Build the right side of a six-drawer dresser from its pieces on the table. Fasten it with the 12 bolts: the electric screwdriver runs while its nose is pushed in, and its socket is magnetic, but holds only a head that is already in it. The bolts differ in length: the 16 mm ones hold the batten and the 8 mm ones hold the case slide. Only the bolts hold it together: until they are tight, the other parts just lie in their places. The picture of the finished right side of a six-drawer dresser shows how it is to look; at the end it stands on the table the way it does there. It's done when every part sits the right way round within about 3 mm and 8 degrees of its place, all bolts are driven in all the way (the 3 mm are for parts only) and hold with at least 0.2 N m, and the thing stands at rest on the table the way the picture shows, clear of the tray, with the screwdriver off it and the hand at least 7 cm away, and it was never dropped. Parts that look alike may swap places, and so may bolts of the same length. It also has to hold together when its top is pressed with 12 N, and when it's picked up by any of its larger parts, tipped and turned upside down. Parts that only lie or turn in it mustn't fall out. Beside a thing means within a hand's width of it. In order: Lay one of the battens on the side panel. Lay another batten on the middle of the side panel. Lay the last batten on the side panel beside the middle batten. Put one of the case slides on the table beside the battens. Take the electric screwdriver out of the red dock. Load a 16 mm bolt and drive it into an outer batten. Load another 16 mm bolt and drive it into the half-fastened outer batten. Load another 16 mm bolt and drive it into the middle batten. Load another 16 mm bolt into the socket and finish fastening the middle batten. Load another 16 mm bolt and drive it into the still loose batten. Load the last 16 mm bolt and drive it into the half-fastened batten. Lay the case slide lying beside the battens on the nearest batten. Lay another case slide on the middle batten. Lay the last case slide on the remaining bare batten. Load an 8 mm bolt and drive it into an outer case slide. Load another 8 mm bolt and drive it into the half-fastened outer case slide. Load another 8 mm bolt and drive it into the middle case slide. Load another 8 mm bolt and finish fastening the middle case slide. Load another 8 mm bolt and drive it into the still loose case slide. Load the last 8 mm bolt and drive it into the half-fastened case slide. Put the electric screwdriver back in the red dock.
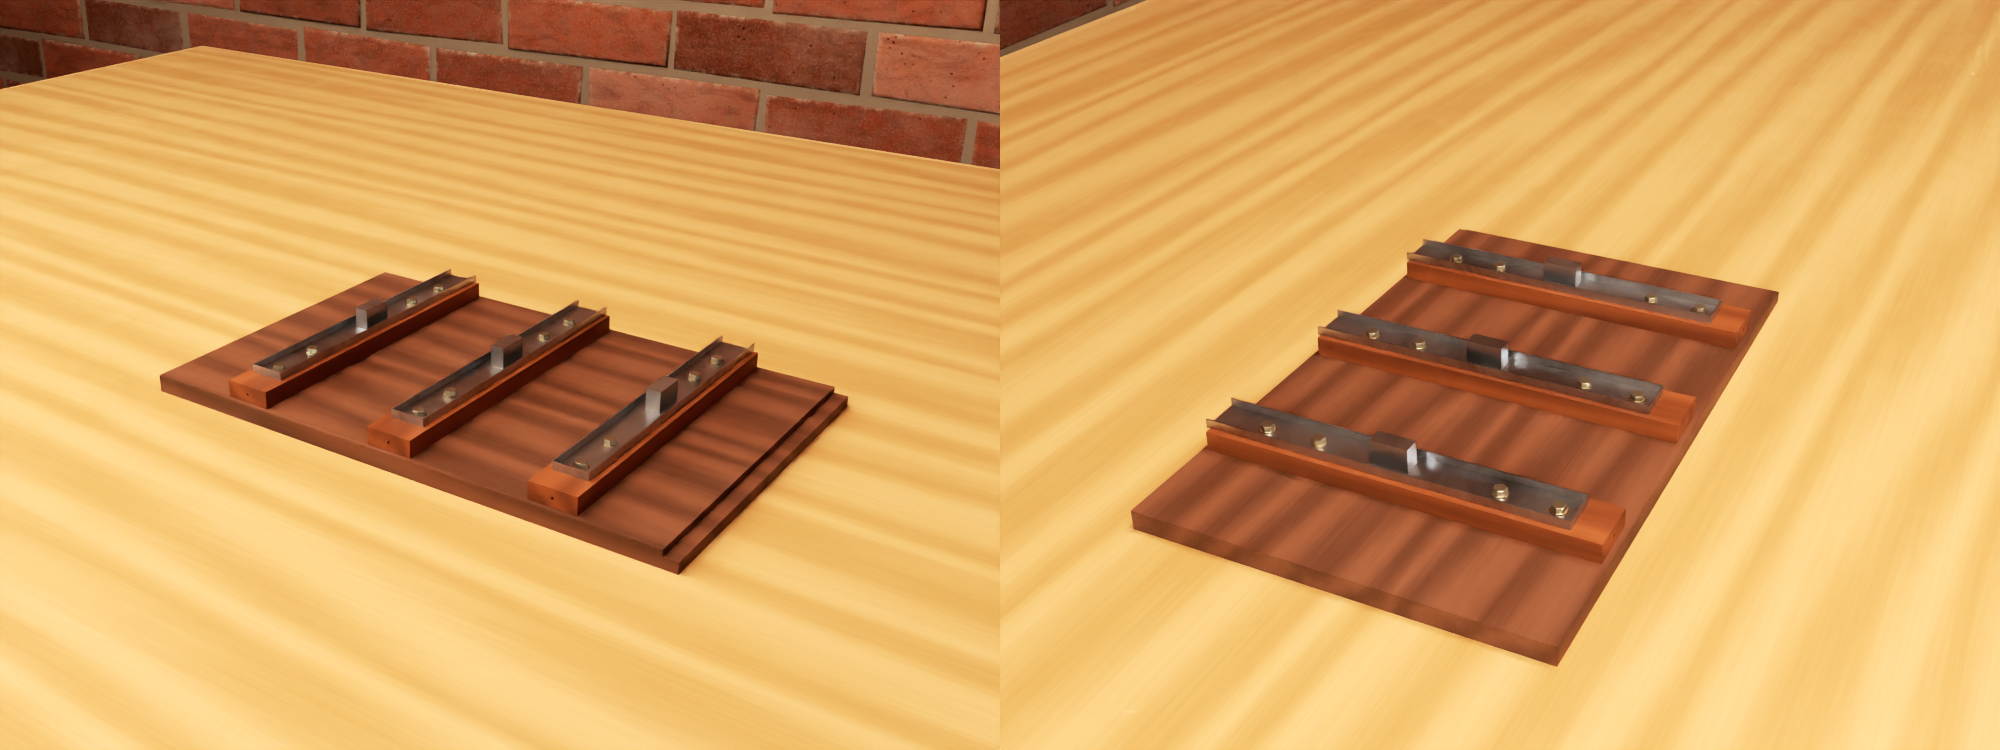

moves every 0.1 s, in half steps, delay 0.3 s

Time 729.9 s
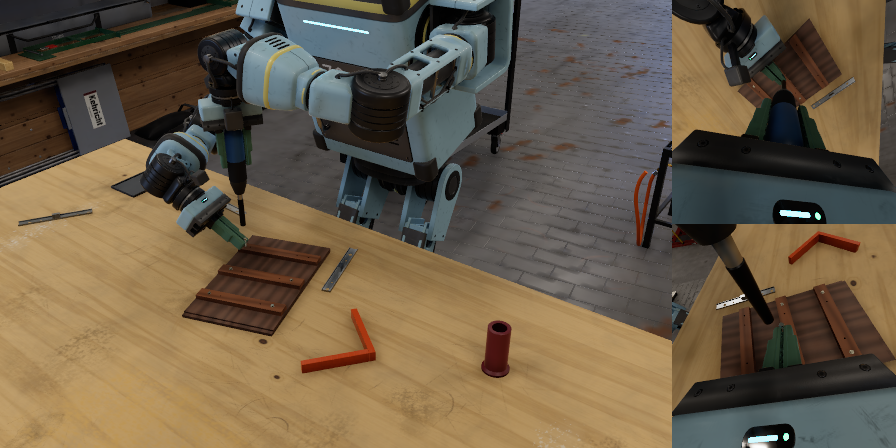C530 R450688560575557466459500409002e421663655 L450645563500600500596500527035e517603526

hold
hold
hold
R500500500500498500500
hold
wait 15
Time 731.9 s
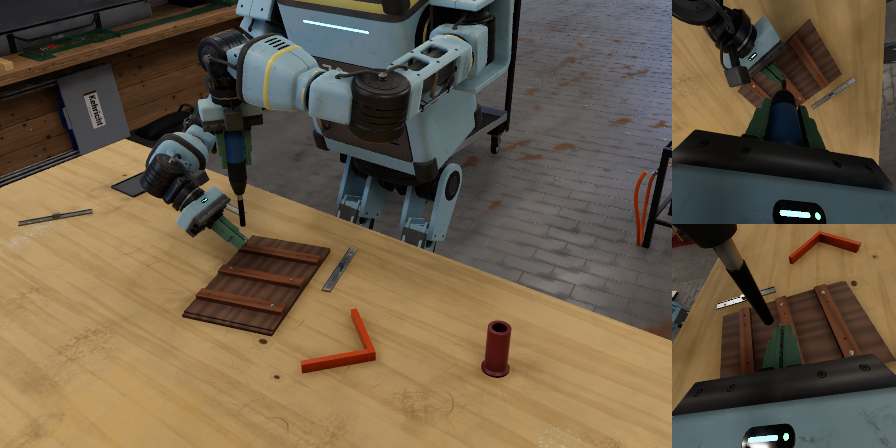C530 R450688560575557467459500409002e421663654 L450645563500600500596500528035e517603526

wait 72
R500496504
R498490508
R498484510
R498480512
R498480510
R498484506500498498500
R500488502
R500492500
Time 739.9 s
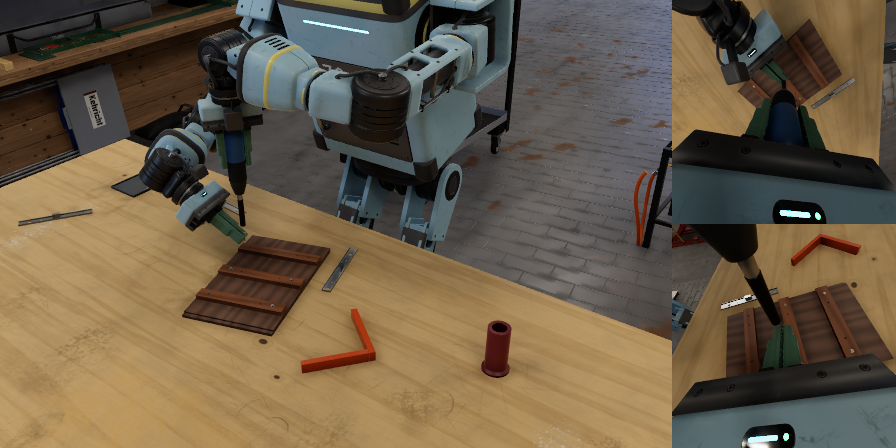C530 R450685562575557466459500409002e419663656 L450645563500600500596500527035e517603526

R500494500
R500496500
R500496498
R498498498
R500498498
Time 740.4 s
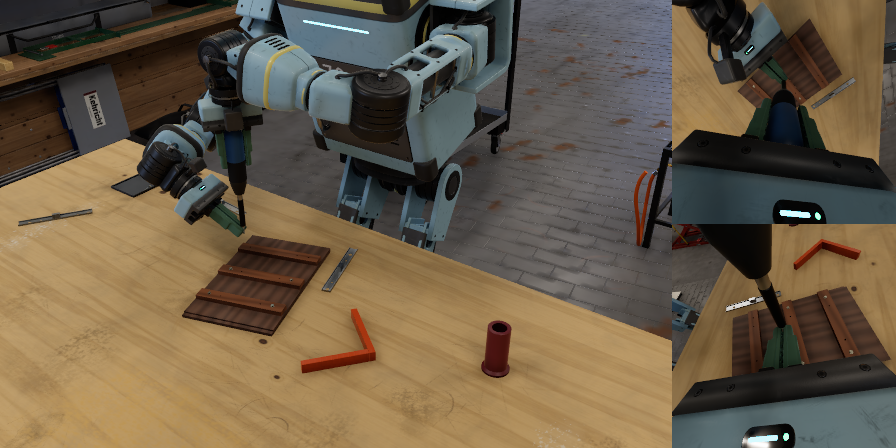C530 R450682563576556467460500408002e418662656 L450645563500600500596500527035e517603526

R502498498
R504498500
R504498504
R500500506
R498500504500500500500
